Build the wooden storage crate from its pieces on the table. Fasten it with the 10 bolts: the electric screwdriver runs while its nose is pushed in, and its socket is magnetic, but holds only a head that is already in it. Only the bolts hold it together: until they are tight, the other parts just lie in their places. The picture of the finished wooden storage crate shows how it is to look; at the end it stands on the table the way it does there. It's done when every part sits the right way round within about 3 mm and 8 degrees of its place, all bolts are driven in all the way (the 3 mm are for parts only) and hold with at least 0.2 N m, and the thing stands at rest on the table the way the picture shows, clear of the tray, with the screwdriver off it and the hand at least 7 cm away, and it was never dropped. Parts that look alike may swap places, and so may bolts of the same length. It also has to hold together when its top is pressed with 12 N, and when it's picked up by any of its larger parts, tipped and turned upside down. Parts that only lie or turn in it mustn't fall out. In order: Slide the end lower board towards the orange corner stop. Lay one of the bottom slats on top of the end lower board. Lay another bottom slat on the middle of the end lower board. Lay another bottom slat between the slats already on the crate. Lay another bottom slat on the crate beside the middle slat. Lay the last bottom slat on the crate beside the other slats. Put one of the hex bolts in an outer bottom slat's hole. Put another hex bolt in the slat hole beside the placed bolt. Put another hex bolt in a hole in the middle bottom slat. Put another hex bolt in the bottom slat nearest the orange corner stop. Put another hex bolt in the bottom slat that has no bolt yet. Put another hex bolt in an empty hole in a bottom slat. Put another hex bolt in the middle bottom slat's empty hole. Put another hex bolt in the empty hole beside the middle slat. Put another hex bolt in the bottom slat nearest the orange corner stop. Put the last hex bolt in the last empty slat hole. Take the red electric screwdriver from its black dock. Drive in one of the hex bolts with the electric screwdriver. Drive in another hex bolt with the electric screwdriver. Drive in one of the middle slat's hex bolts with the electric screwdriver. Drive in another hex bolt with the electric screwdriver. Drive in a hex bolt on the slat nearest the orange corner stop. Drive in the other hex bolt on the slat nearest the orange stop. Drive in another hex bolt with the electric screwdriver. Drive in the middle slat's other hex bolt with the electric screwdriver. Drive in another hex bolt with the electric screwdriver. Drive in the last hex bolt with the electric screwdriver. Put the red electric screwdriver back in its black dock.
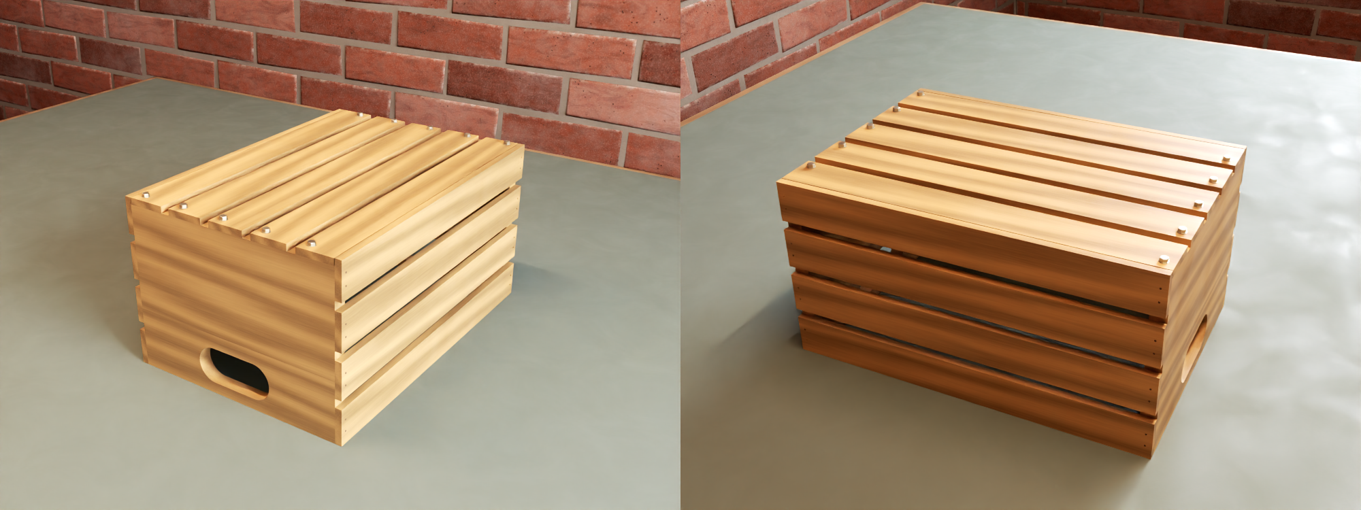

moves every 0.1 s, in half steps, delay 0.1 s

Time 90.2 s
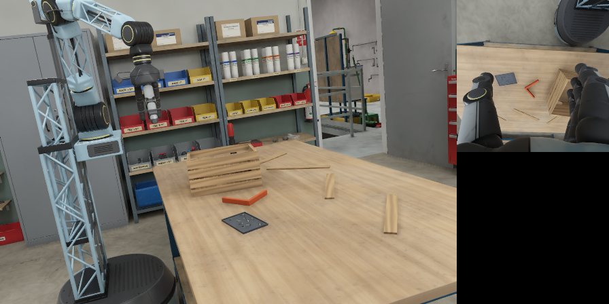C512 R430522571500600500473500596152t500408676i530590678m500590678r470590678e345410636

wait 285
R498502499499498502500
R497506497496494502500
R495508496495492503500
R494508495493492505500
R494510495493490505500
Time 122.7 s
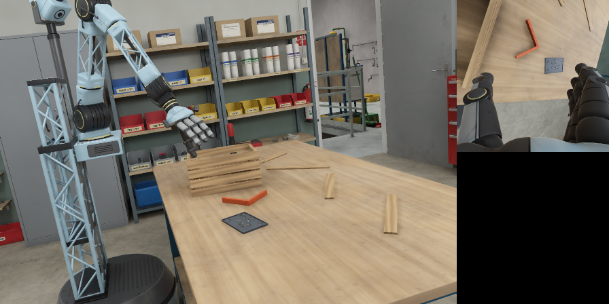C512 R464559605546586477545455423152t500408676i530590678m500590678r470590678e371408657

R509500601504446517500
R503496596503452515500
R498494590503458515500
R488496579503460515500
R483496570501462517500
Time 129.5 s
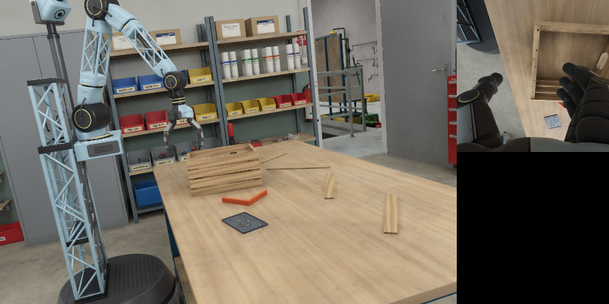C512 R444566652500600500599500510112t500428676i530563678m500563678r470563678e376406675

R501528498t500509500i500489500m500489500r500489500
R499524502t500510500i500488500m500488500r500489500
R499512502t500510500i500488500m500488500r500488500
Rt500510500i500488500m500488500r500488500
Rt500510500i500488500m500488500r500488500
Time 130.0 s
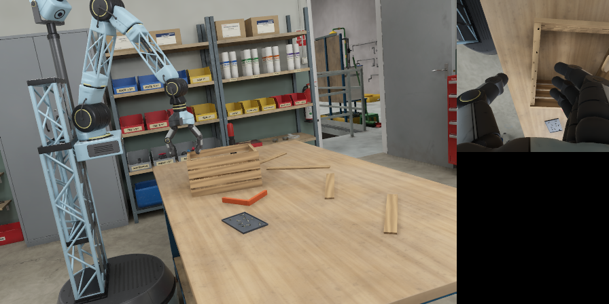C512 R444572652500600500599500510082t500440676i530546678m500546678r470546678e380408674

R500500500t500510500i500495500m500495500r500495500
Rt500510500i500495500m500495500r500495500
Rt500511500r500497500
Rt500512500
Rt500502500i500498500m500498500r500498500
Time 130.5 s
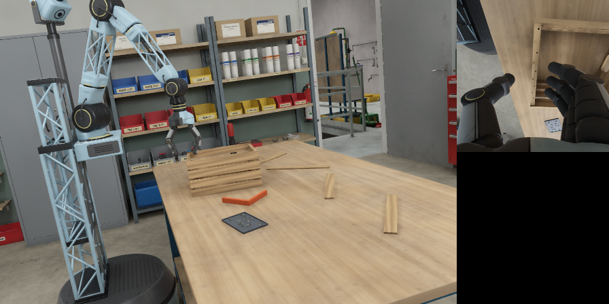C512 R444571652500600500599500510059t500454676i530537678m500537678r470537678e380408674

Rt500508498i500494499m500494499r500494499
Rt500514496i500491498m500491498r500491498
Rt500516496i500492498m500492498
Rt500500501i500504501m500504501r500504501
R500504500
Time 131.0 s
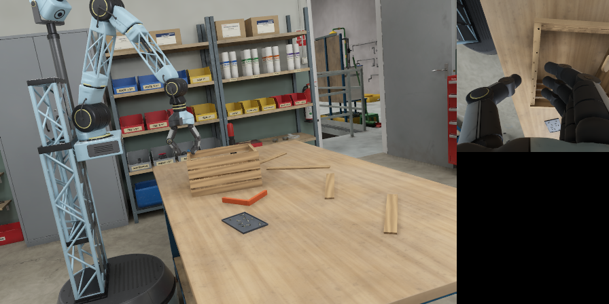C512 R444571652500600500599500510035t500469673i530528676m500528676r470528676e380408674

R500516500
R500528500
R501534498
R500534500
R500534500
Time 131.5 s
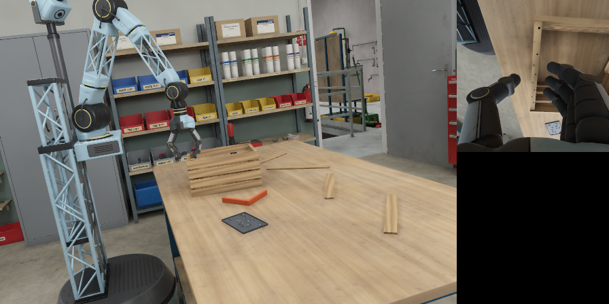C512 R444577652500600500599500510049t500463676i530535678m500535678r470535678e386411672

R500532500
R500518500
hold
hold
R500500500
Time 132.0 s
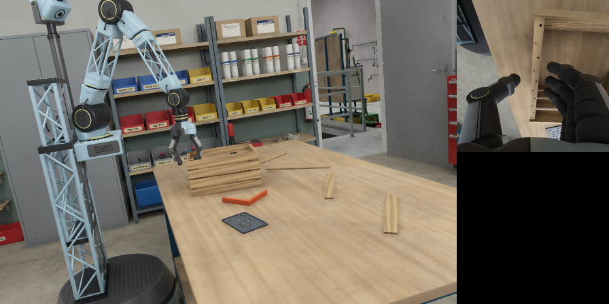C512 R444583652500600500599500510049t500462676i530535678m500535678r470535678e389413671

hold
Rt500503500i500496500m500496500r500496500
Rt500505500i500495500m500495500r500495500
Ri500495500m500495500r500495500
Rt500505500i500495500m500495500r500495500
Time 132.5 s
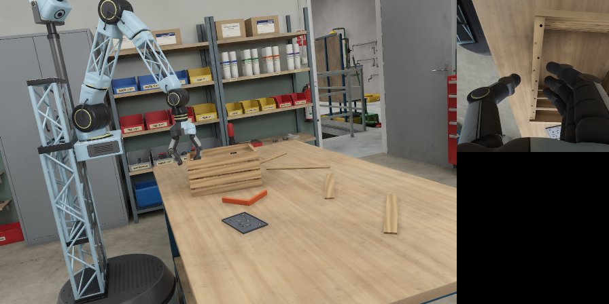C512 R444583652500600500599500510043t500465676i530532678m500532678r470532678e389413671

Rt500505500i500495500m500495500r500495500
Rt500505500i500495500m500495500r500495500
Rt500505500i500495500m500495500r500495500
Rt500505500i500495500m500495500r500495500
Rt500505500i500495500m500495500r500495500
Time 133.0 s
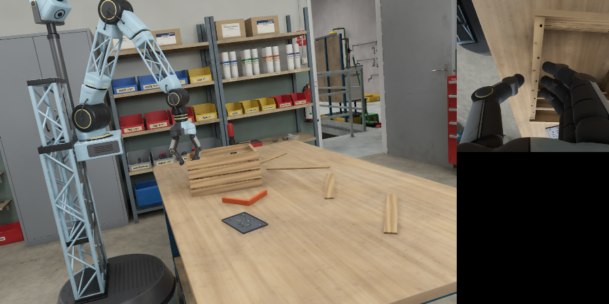C512 R444583652500600500599500510030t500472676i530525678m500525678r470525678e389413671

Rt500504500i500495500m500495500r500495500
Rt500504500i500495500m500495500r500495500
Rt500504500i500495500m500495500r500495500
Rt500504500i500495500m500495500r500495500
Rt500504500i500500499m500500499r500500499
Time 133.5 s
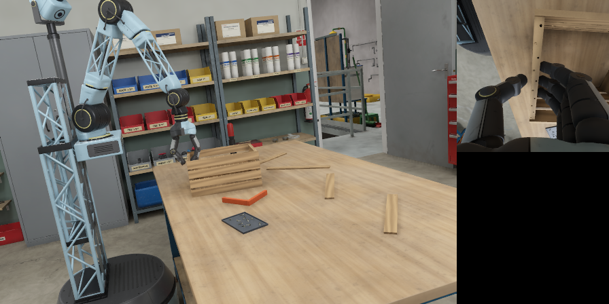C512 R444583652500600500599500510018t500478676i530519678m500519678r470519678e389413671

Rt500504500i500501499m500501499r500501499
Rt500504501i500501500m500501500
Rt500504500
Rt500505500
Rt500506500r500500501
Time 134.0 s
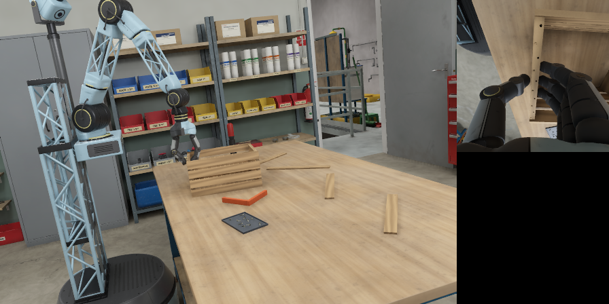C512 R444583652500600500599500510013t500484676i530520678m500520678r470520678e389413671

hold
Rt500500499i500498499m500498499
Rt500508496i500493498m500493498r500495498
Rt500516491i500489496m500489496r500491496
Rt500522488i500486495m500486495r500488495
Rt500521489
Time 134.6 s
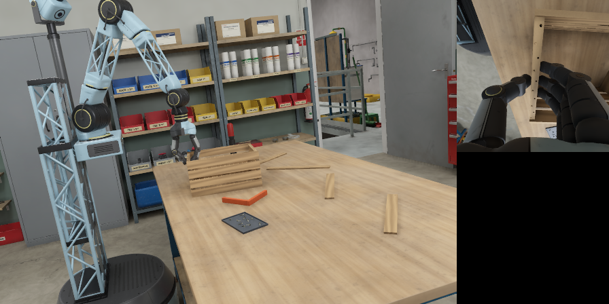C512 R444583652500600500599500510007t500487675i530518678m500518678r470518677e389413671

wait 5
R498498490500496500500
R497498479500492500500
R494500466500488500500
R493500458500486500500
R494498448499482502500
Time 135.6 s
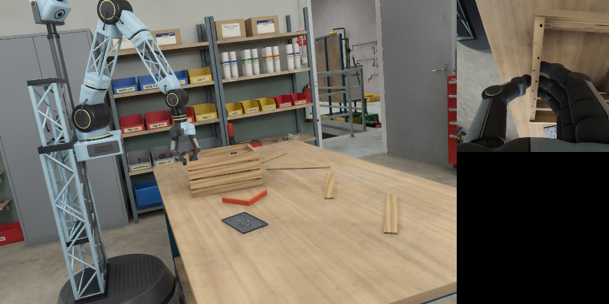C512 R443583649500600500599500515007t500487675i530518678m500518678r470518677e389413668

R495498441499480502500
R496500436500478500500
R497500435500478500500
R501498436500478500500r500490497
R506498437500478500500
